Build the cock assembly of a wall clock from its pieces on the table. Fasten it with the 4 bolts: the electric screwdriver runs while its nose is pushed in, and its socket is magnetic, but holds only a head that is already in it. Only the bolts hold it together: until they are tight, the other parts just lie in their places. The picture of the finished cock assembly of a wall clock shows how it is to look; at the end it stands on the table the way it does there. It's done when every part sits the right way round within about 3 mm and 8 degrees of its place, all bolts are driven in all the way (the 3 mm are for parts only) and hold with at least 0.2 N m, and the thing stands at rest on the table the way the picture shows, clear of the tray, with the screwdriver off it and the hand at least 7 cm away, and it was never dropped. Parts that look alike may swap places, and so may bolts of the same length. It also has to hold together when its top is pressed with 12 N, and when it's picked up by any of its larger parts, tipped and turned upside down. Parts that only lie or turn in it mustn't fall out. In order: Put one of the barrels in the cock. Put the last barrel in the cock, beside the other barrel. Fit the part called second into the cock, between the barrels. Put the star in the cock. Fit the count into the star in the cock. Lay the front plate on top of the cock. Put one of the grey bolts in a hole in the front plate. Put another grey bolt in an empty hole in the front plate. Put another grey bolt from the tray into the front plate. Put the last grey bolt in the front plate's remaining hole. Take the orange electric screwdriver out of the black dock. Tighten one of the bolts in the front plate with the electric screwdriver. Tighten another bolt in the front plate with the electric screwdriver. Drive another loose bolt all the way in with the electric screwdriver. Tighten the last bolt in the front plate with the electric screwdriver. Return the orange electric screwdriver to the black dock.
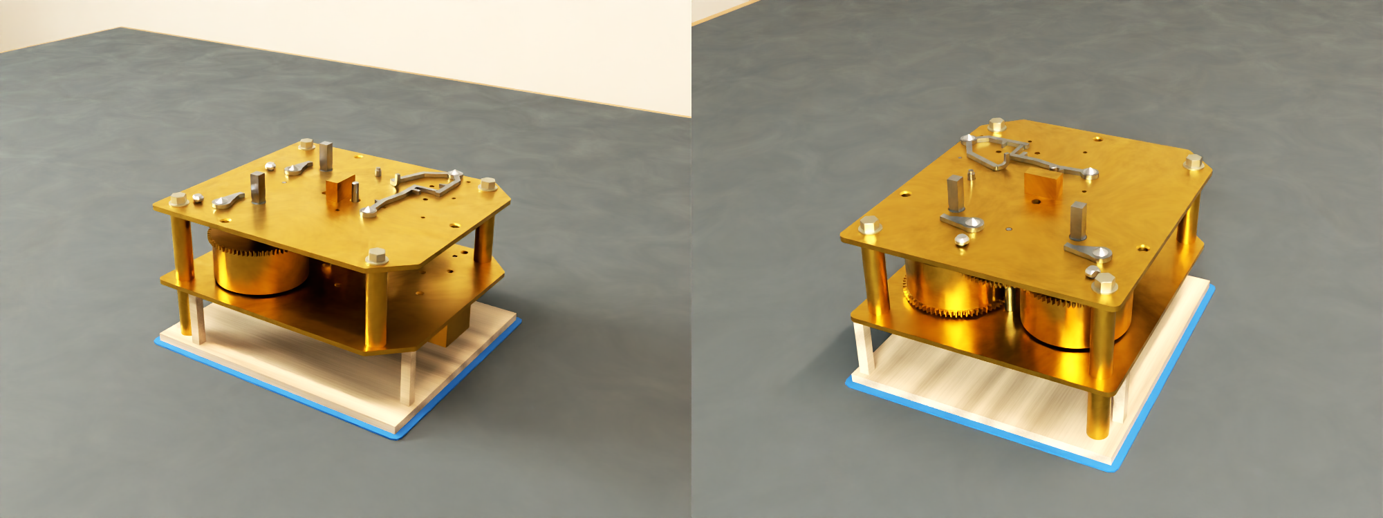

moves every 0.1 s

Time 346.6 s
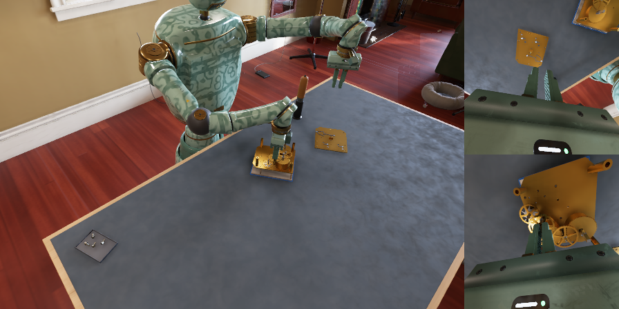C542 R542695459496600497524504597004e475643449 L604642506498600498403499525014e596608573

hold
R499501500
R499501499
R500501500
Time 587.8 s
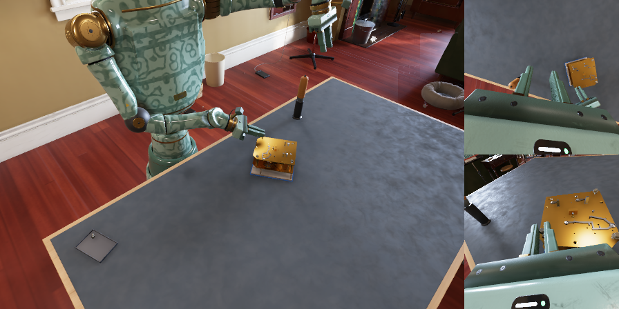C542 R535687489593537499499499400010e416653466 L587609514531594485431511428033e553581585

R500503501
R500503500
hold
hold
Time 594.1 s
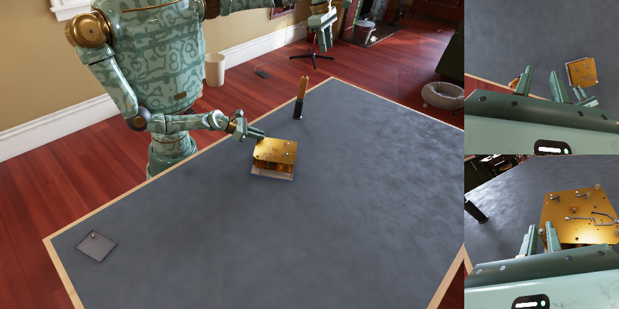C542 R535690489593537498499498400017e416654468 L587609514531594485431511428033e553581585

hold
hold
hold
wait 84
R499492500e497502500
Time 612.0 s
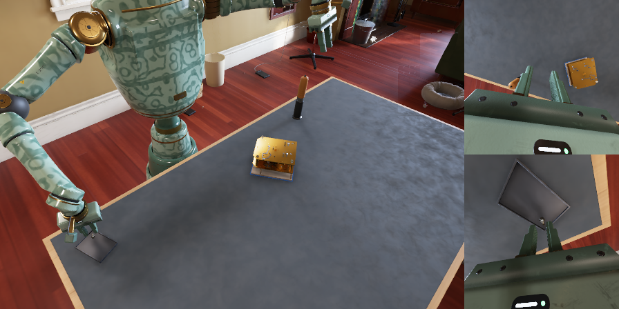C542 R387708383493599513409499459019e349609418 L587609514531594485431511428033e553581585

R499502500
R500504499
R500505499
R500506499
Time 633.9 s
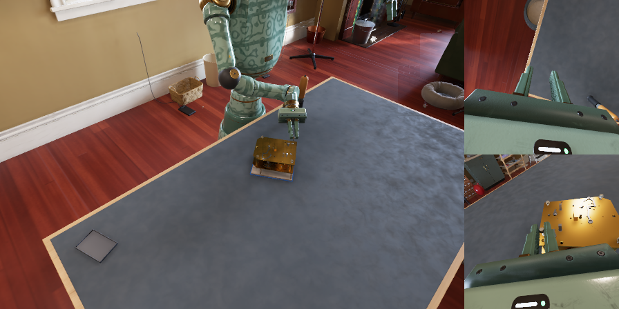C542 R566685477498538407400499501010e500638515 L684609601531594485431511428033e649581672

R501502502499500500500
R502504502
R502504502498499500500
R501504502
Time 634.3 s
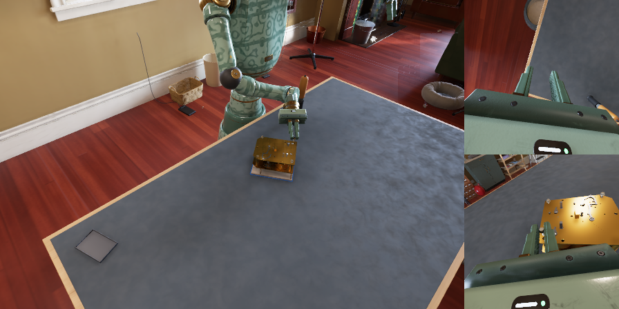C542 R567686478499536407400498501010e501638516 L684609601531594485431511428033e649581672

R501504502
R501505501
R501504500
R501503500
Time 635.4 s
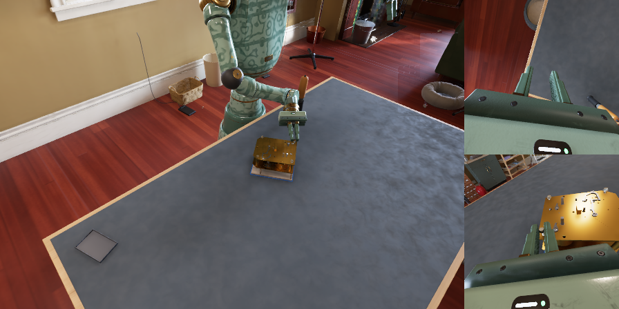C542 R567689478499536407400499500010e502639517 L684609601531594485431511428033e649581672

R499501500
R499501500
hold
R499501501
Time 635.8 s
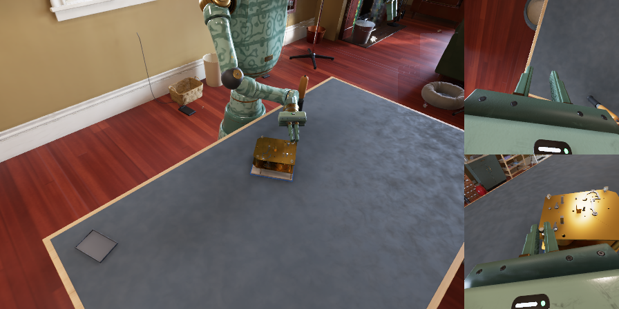C542 R567689478499536407400499500010e502639517 L684609601531594485431511428033e649581672

hold
R499501500
hold
hold
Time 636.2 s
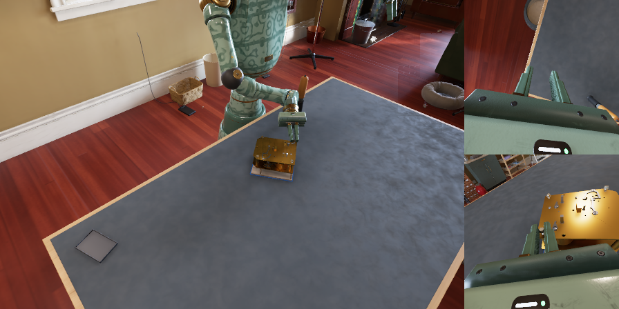C542 R567690478499536407400499500010e502639518 L684609601531594485431511428033e649581672

hold
hold
hold
hold
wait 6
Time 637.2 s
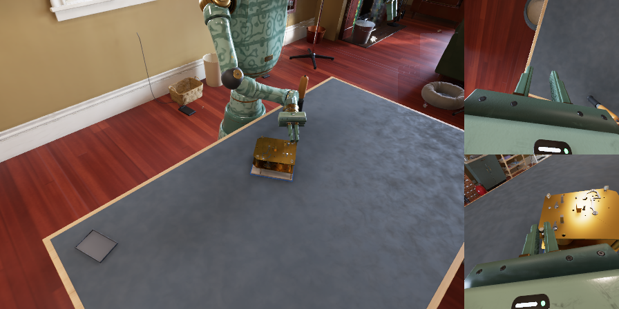C542 R567690478499536407400499500010e502639518 L684609601531594485431511428033e649581672

hold
hold
hold
hold
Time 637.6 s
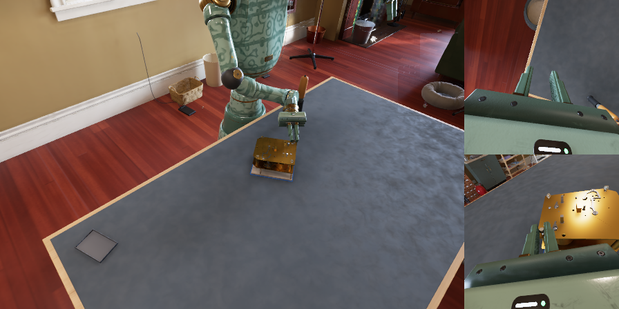C542 R567690478499536407400499500010e502639518 L684609601531594485431511428033e649581672

hold
hold
hold
hold
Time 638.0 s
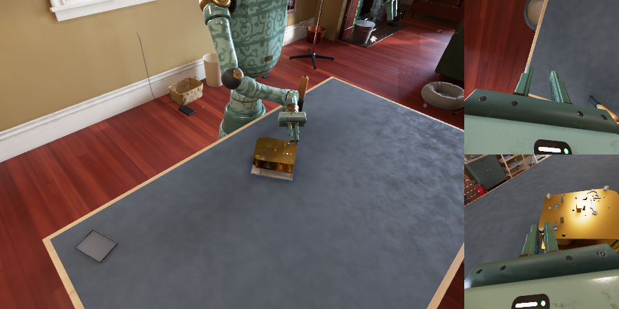C542 R567690478499536407400499500010e502639518 L684609601531594485431511428033e649581672

hold
hold
hold
hold
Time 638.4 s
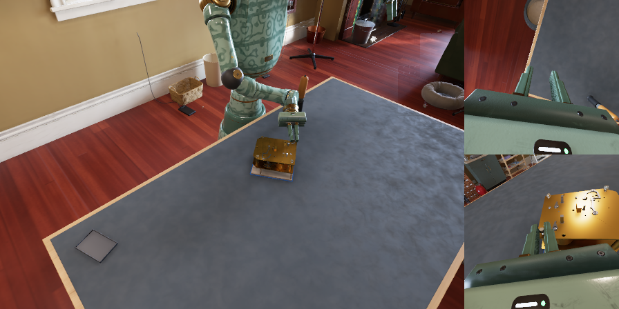C542 R567690478499536407400499500010e502639518 L684609601531594485431511428033e649581672

hold
hold
hold
hold
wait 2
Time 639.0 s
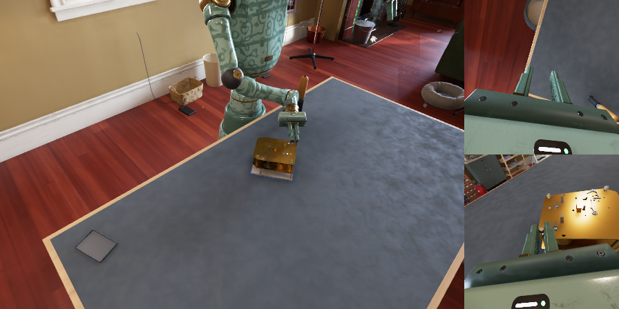C542 R567690478499536407400499500010e502639518 L684609601531594485431511428033e649581672

hold
hold
R500500500500501500514
R500500500500501500507
hold
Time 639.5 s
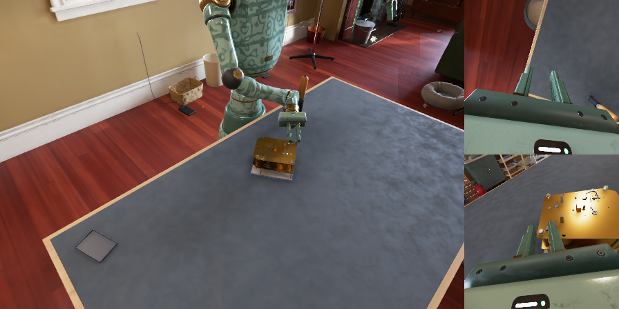C542 R567690478498536407400499501017e503639518 L684609601531594485431511428033e649581672

hold
hold
hold
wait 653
R499494501
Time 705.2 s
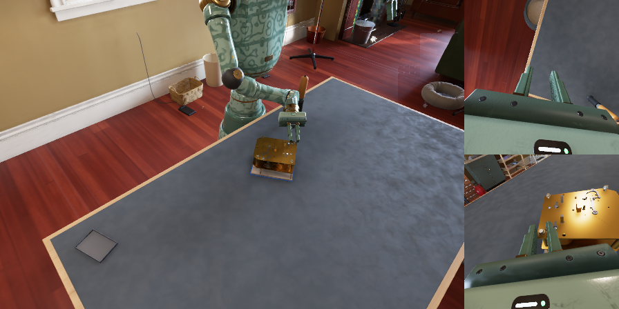C542 R567690478498536407400499501017e503639518 L684609601531594485431511428033e649581672

R500482503
R501472505502498501503
R503466508507496504500e489490486
R505465512513493507504
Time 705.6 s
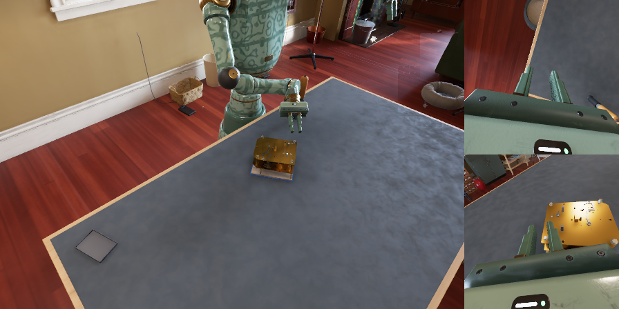C542 R568678481501543409400495496025e499637514 L684609601531594485431511428033e649581672

R507467516518491510500
R509469520521489512504
R510469522523488512500
R510469524523488512505e510492496
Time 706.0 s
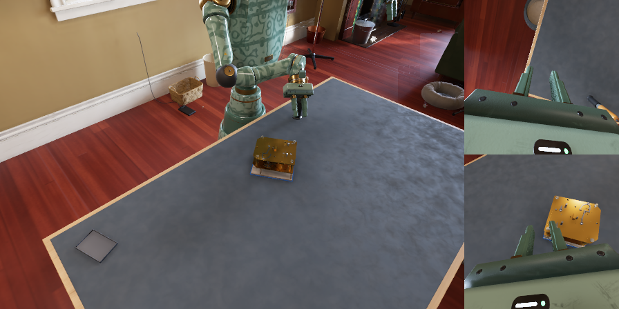C542 R572665490506569428404483477034e497633510 L684609601531594485431511428033e649581672

R509470525523488513500e516491497
R509470528523488512505e521480490
R509470533523487511500e523461479
R510472539523487511505e525448475
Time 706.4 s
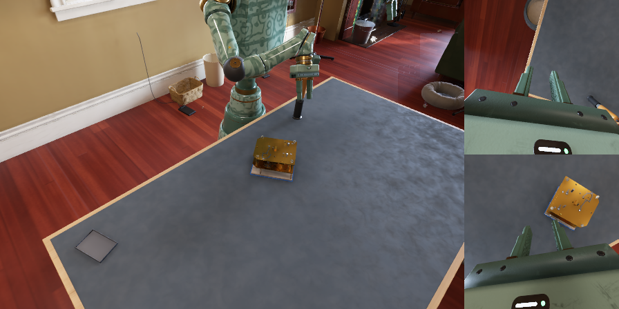C542 R576653502504589455414480453044e505624505 L684609601531594485431512428033e649581672

R511476547523487511500e527446481
R512481553521488509505e528457491
R512487557518490506500
R511495558516491504504
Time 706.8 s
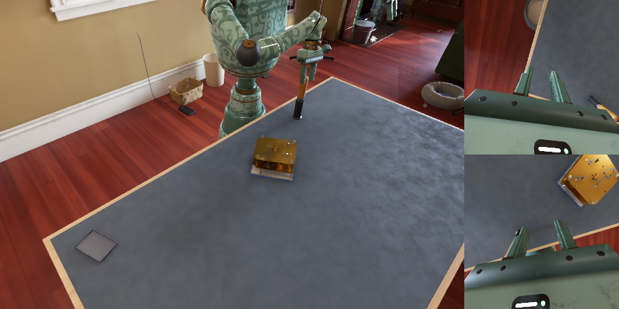C542 R581646525499598481426486435053e516607501 L684609601531594485431512428033e649581672

R512501558515491502500
R512504556514492502504
R511503553512492502500e523512521
R509501547510493501500
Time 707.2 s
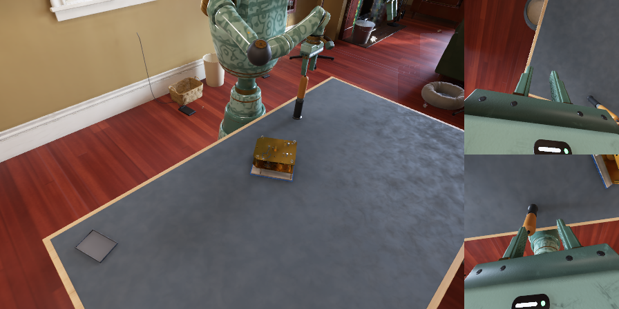C542 R586648548497600499435497424056e527609508 L684609601531594485431512428033e649581672

R507500534508495500500
R504500521505498500500
hold
R500500502501500500504
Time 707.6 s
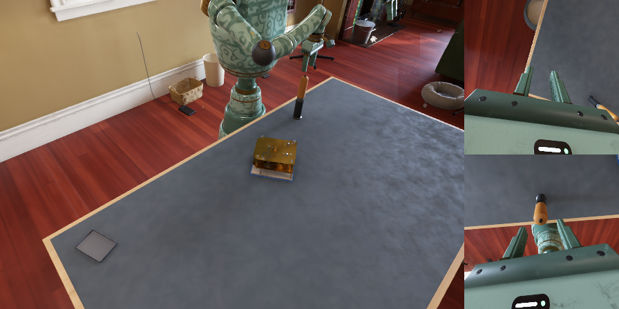C542 R588648555497600504437502423057e531611512 L684609601531594485431511428033e649581672

hold
R500500500500500500497
hold
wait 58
R499499500500500500503
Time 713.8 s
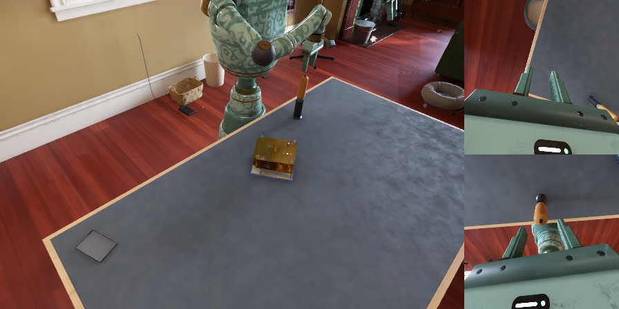C542 R588648555497600505437502423058e531611512 L684609601531594485431511428033e649581672

R499504502
R499513503500500500494
R499521504
R499525504500500499491e493525510
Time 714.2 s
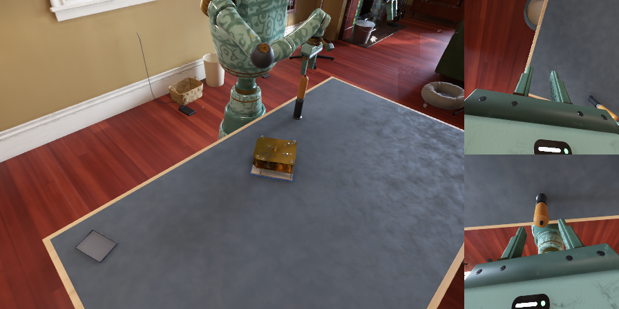C542 R588653556497600505437502423061e530615514 L684609601531594485431511428033e649581672

R498525503
R498524502
R499522502
R500522502500500500497
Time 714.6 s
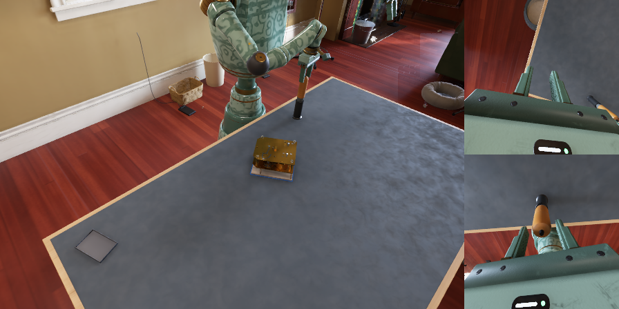C542 R588663557498600505437502423052e527625518 L684609601531594485431511428033e649581672

R500521502
R500521500e492518511
R499519500
R498516501
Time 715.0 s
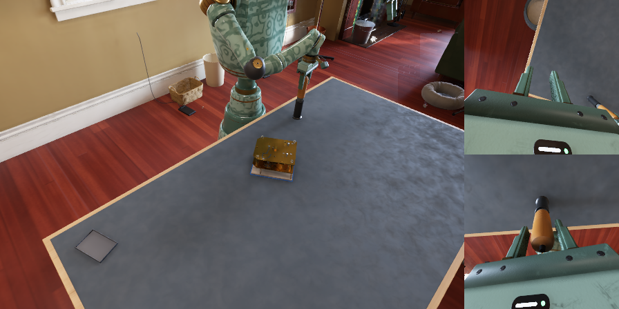C542 R588672557497600505437502423049e524631522 L684609601531594485431511428033e649581672

R499510501
R500504501500500500503
hold
R500500500500500500496
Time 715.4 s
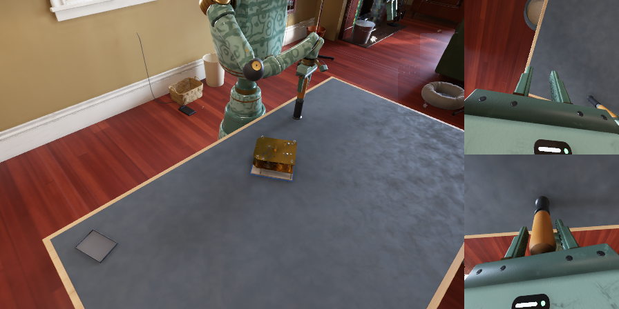C542 R588675558497600505437502423052e523633523 L684609601531594485431511428033e649581672

R499499500500500499460
R499499500500500499460
R500499501500500500490
R500499501500500500490
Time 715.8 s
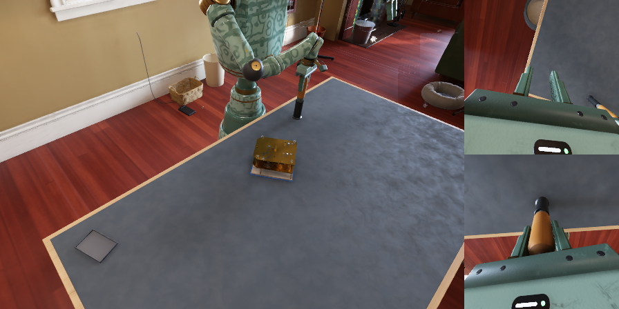C542 R588675557498600505437502423036e523633523 L684609601531594485431511428033e649581672

R500499501500500500490
hold
hold
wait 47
R500494501
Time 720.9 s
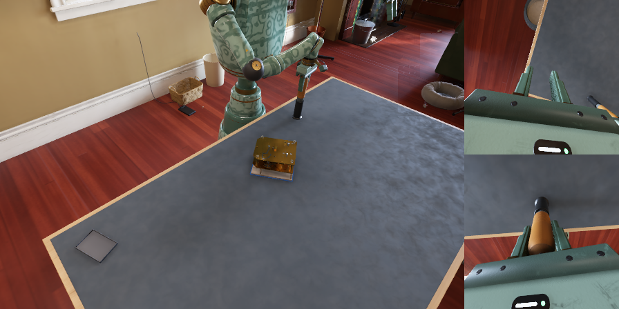C542 R588675558497600504437501423036e523633523 L684609601531594485431511428033e649581672

R500483500
R500471499
R499462497
R500459497e511472485
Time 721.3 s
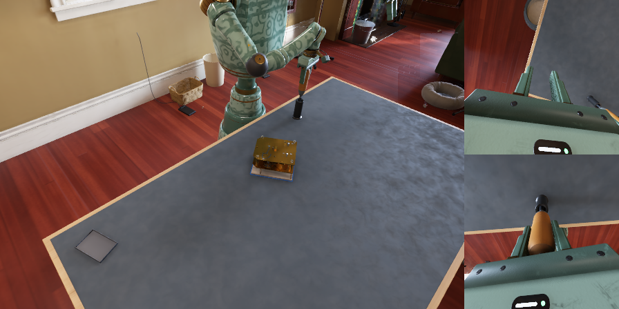C542 R588663557498600504437502423036e526626518 L684609601531594485431511428033e649581672

R502458499
R502458500
R500457500
R497462496
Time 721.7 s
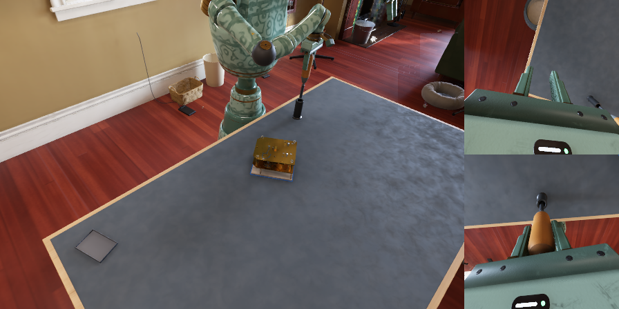C542 R588646556498600504437502423036e531612513 L684609601531594485431511428033e649581672

R493470490
R486478481
R476486470e473493478
R468490462499500499500
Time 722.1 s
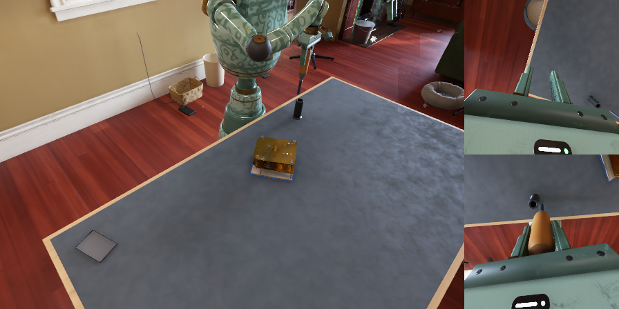C542 R580638547498600504437502423036e526604505 L684609601531594485431511428033e649581672

R465493459
R464493458
R464494457499500501500
R465496458e452499485
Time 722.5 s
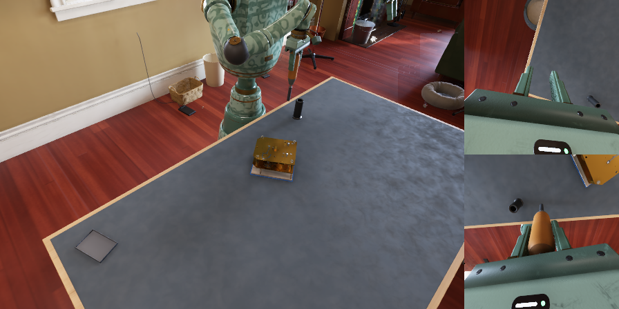C542 R565636529499600503437502422036e506602495 L684609601531594485431511428033e649581672

R465499458499500500500e451498488
R465502458498500500500
R465502457
R465504458499500500500
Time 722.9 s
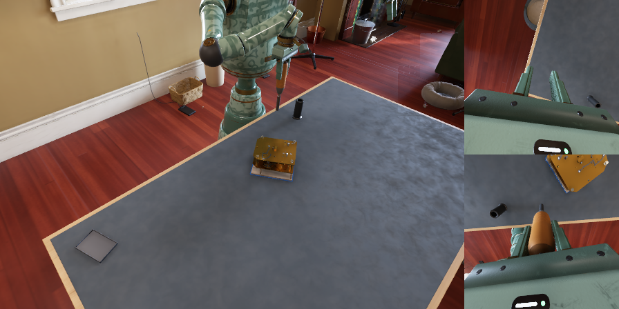C542 R551637512499600502437501422036e485602492 L684608601531594485431511428033e649582672

R465507458499500500500
R466508458
R467508460498500500500
R472509466
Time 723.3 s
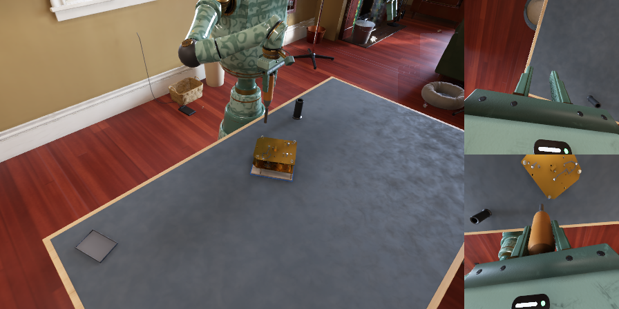C542 R537641495500600500437500422036e466604495 L684609601531594485431511428033e649582672

R480511475
R489512486
R495513495
R499511499
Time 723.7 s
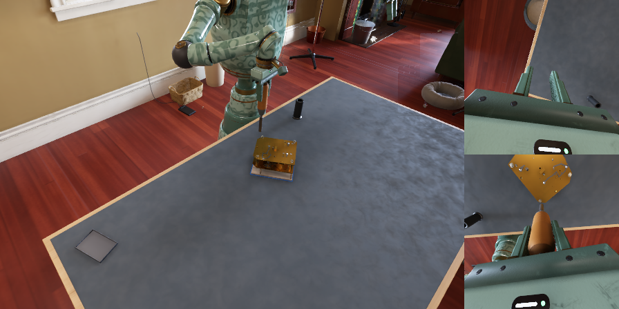C542 R532647490500600500437500422036e460607498 L684609601531594485431511428033e649582672

hold
R500500501
hold
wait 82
R501500500e502505502
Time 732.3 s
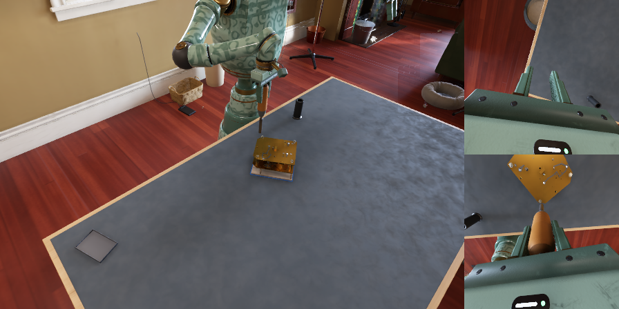C542 R532648490500600500437500422036e460608498 L684609601531594485431511428033e649582672

R503502499
R504503499
R504502499
R504502499
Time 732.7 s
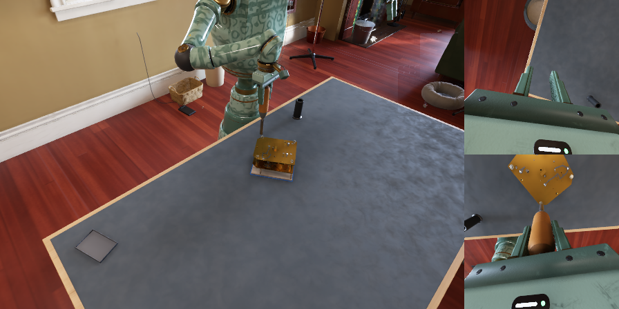C542 R534649489499600500437500422036e462610498 L684609601531594485431511428033e649581672

R504502498501500500500
R503503498
hold
R500500500
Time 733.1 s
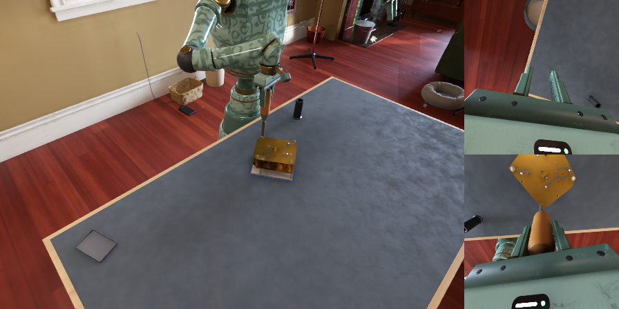C542 R535651488499600501437500422036e464611498 L684609601531594485431512428033e649581672

R500500501
R499500501
R499500500
R500500500
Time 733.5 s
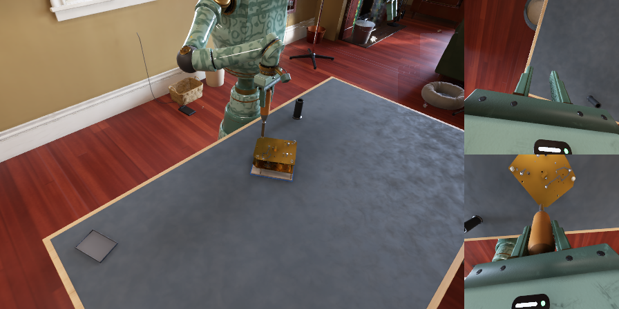C542 R535651488499600501437500422036e464612499 L684609601531594485431511428033e649581672

hold
R501499501
hold
R500499501
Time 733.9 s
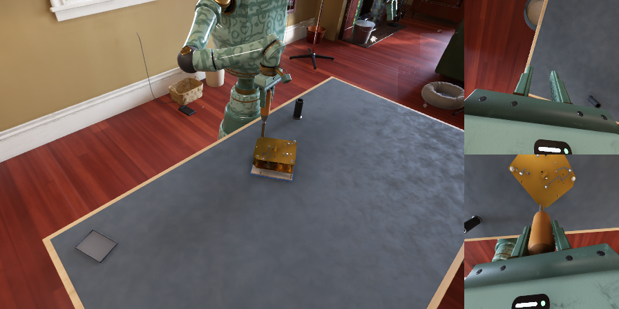C542 R536652488499600501437500422036e464612499 L684609601531594485431511428033e649581672

R499500501
hold
R500501500
R500502499
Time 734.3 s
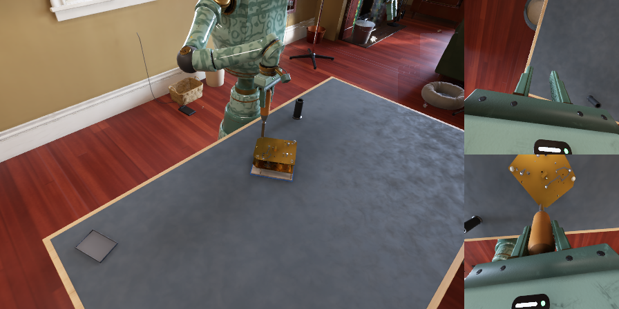C542 R535652488499600501437500422036e464612499 L684608601531594485431511428033e649581672

R500503499
R500503499
R500503500
R499503500
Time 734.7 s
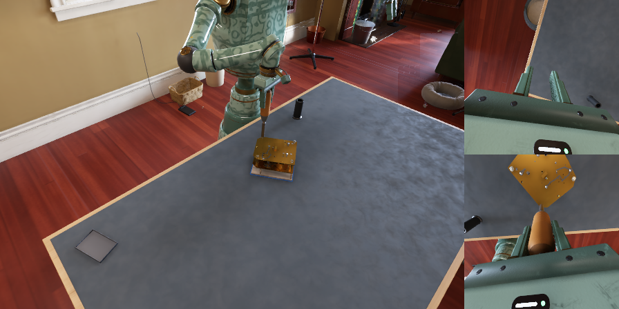C542 R535652488499600501437501422036e464612499 L684609601531594485431511428033e649581672

R499503500
hold
R500504499
hold
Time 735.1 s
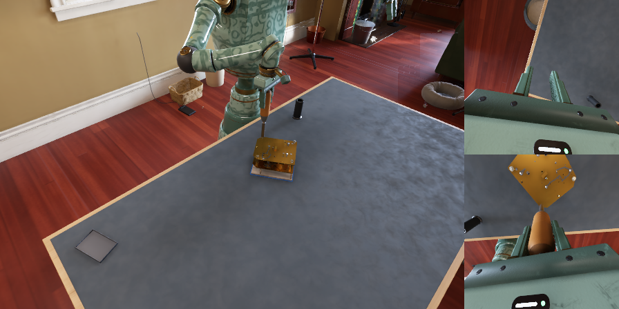C542 R535653488499600501437501422036e464612499 L684609601531594485431511428033e649581672

R499504499
hold
R499505500
R500505500
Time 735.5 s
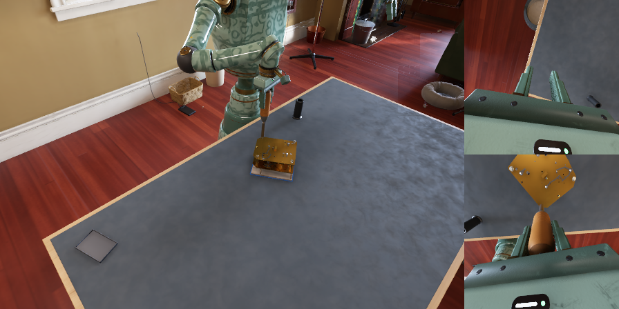C542 R535653488500600501437501422036e464612499 L684609601531594485431511428033e649581672

R500506500
hold
R500503500
R499504500
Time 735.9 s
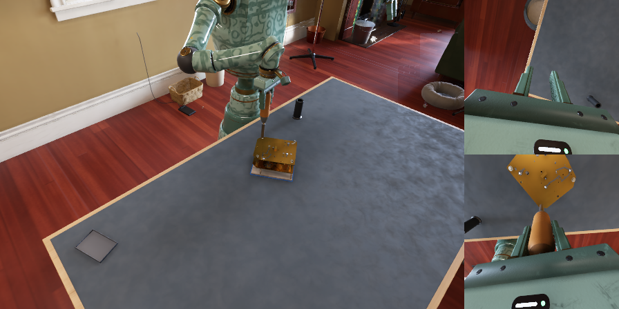C542 R535654488499600501437500422036e464613499 L684609601531594485431511428033e649581672

hold
hold
hold
R500503500
